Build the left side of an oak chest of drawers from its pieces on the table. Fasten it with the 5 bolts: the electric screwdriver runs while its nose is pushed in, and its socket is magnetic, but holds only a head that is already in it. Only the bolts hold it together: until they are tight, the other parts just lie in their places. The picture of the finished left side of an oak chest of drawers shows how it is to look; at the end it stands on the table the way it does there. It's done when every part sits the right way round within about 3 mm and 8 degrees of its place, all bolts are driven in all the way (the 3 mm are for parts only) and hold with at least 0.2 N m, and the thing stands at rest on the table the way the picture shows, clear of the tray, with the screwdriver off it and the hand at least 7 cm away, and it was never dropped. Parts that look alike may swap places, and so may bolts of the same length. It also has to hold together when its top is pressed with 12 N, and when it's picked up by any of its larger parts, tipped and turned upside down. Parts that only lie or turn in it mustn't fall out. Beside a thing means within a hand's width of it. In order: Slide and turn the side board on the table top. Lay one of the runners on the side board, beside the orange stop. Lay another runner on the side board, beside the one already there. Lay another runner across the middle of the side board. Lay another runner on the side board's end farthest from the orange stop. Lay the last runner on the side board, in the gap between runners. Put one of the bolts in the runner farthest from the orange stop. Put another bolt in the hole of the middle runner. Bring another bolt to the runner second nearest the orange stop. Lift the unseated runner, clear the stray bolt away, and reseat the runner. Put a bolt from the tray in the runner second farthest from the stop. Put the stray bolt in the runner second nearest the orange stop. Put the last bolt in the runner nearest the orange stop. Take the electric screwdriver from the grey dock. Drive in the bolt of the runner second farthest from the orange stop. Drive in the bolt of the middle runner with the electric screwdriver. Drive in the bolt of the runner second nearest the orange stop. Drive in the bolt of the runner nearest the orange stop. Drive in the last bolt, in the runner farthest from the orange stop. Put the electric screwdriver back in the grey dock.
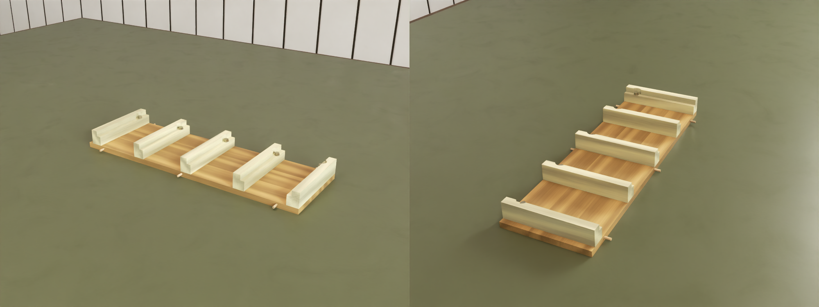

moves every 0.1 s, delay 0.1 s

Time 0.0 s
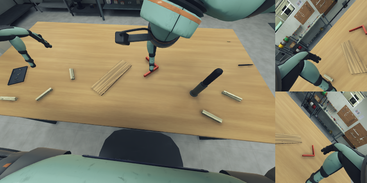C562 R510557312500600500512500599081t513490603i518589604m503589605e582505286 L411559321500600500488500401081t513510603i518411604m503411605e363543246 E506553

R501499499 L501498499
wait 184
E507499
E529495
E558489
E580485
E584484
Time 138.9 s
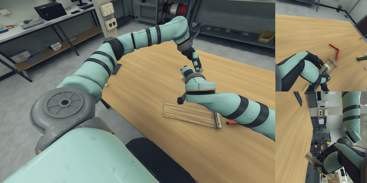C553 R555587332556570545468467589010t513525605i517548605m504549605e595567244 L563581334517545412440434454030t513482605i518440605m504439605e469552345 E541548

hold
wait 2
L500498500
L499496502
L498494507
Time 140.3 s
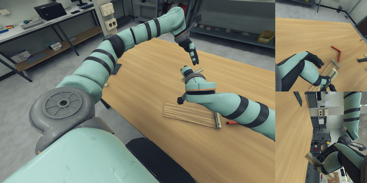C553 R555587332556570545468467589010t513525605i517548605m504549605e595567244 L561576344517545412440434454036t513485605i517436605m504437605e470549345 E541548

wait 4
Rt500511497
hold
hold
Rt501511497
hold
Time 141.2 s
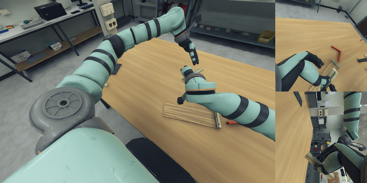C553 R555587332556570545468467589010t512525605i517548605m504549605e595567244 L561576344517545412440434454036t513485605i517436605m504437605e470549345 E541548

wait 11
E498500
E482500
Ri500491497 E453500
E420500
E395500
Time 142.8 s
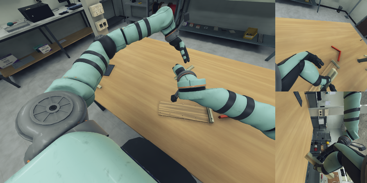C554 R543587338550570551458467585010t512525605i518548605m504549605e593567255 L548576350527545415446434448036t513485605i517436605m504437605e457549341 E534548

Rt502511497i499492497 E385500
E393500
E418500
E452500
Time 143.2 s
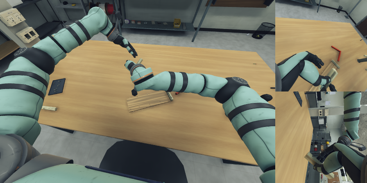C556 R488587347521570569424467556010t513525605i518548606m504549605e571566296 L487575360563545437476434429036t513485605i517436605m504437605e411549310 E507548

hold
hold
hold
hold
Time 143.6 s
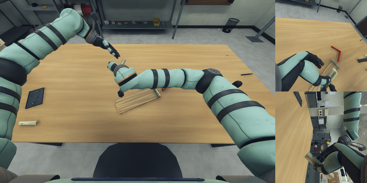C556 R475587345513570571418467547010t513525605i518548606m504549605e563566304 L472575358570545444484434426036t513485605i517436605m504437605e402549299 E500548

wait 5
R502499499500499500500 L500498498501501500500
R504501498499498499500 L499498496502502501500
R507504498496496499500 L497499493504503503500
R511507498494493498500 L493500490507505504500
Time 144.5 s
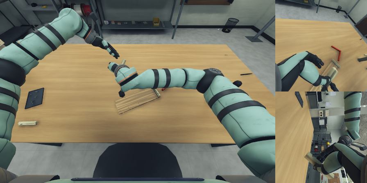C556 R476588345512571570417469546010t513525605i518548606m504549605e564566304 L471575357568547444483436425036t513485605i517436605m504437605e402549299 E500548

R516510497492490497500 L490500486510507505500
R519512497490488497500 L488500483511508507500
R520513496489488497500 L486500481512509508500
R521513496489488497500 L486501481513510507500
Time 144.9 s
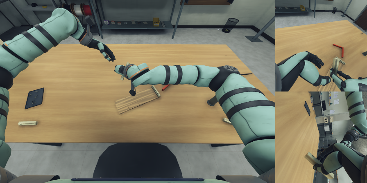C556 R482593344505579561409478536010t513525605i518548606m504549605e574563303 L466577351557562446480447418036t513485605i517436605m504437605e395548295 E500548

R520514496489487496500 L486501482512509507500
R520515496488487496500i499491496 L485501482512509508500
R520514496488487497500 L485501482512510508500
R520514496489487497500 L486501482512510507500
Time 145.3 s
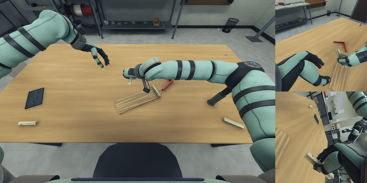C556 R491601341499588547403488520010t513525605i518547605m504549605e584557301 L458578344542578453473461412036t513485605i517436605m504437605e387547288 E500548

R520514497489487496500t501511497 L487501482512509507500
R520514498488487496500 L486501482512509507500
R519514499489487496500 L485502481512509507500
R519514498489488496500 L486502481512509507500
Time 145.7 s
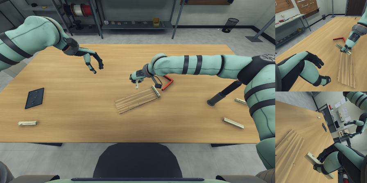C556 R499608340496595531400495502010t513525605i517547605m504549605e589550299 L451580337528589465464476410036t513485605i517436605m504437605e379546280 E500548

R519514497488488496500e500510499 L487502481512510508500
R518515497489487497500 L487502481512509508500
R518516497489487497500 L486502481512509507500
R518516496489487496500 L485503480512509507500
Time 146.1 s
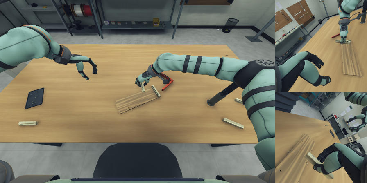C556 R507615339496599514401498483010t513525605i517547605m504549605e590554299 L444582329513597481453489412036t513485605i517436605m504437605e373544270 E500548

R517516497490488496500 L486503481511509507500
R514516497491489497500 L488502484510508506500
R511517497492491498500 L492501487507506505500
R508517498495494498500i500492497 L496500490505504503500
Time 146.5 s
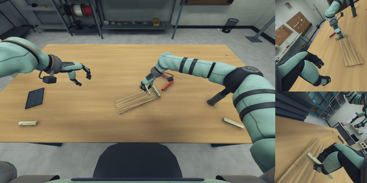C556 R514623337499600498406498466010t513525605i517547605m504549605e587560300 L438584323502600497443499418036t513485605i517436605m504437605e368539258 E500548

R506514498 L498499494503502502500
R503509499500499499500
R501504500
R501501499
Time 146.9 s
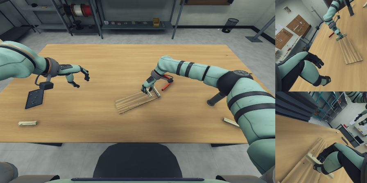C556 R516629337501600495408498462010t513525605i518547605m504549605e583565300 L436584321500600500441500420036t513485605i517436605m504437605e367536254 E500548

R501499499
hold
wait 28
R501499499
R501501499
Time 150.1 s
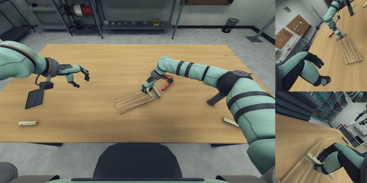C556 R516629337501600495408499462010t513525605i518547605m504549605e583565300 L436584321500600500441500419036t513485605i517436605m504437605e367536254 E500548

R501504499500501500500
R501508500501501500500e497503501
R501511500501501500500
R500513500501501500500
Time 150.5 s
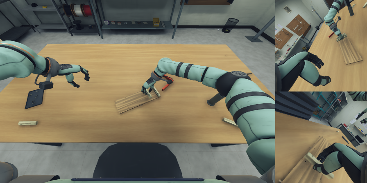C556 R516632337501600495407499463010t513525605i518547605m504549605e583566300 L436584321500600500441500419036t513485605i517436605m504437605e367536254 E500548

R500514499501501500500m500497498
R501511499
R502507499
R501504498501500500500
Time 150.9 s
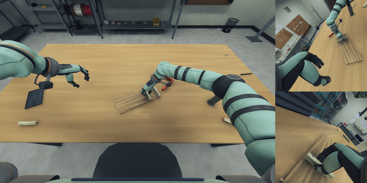C556 R516638337501600496407499464010t513525605i518547605m504549605e582569299 L436584321500600500441500419036t513485605i517436605m504437605e367536254 E500548

hold
R501499499
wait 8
Rm500498499
hold
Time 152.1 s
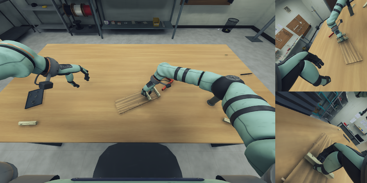C556 R516639337501600497407500464010t513525605i518547605m504549605e582570299 L436584321500600500441500419036t513485605i517436605m504437605e367536254 E500548

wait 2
Rm500497499
hold
Ri499491497
hold
